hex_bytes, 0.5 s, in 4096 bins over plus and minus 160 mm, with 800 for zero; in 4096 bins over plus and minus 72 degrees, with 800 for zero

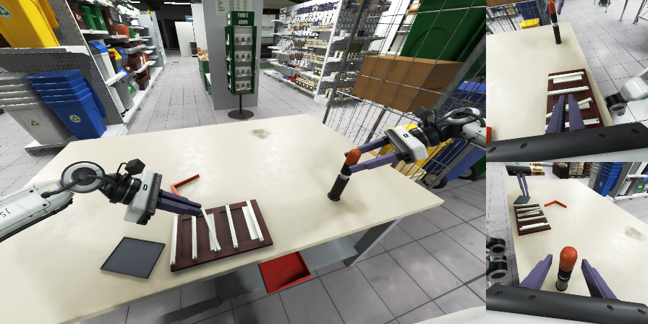R 378 347 448, -73 65 21, 28 0 96, 70. L -138 404 291, 72 67 18, 25 0 -97, 8. Base. Head -16 38. Camera 535, 0 61 79, 100 0 0

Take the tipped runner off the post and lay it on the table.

7EE7FD555800800800733800800800800800800EDB800800800800800
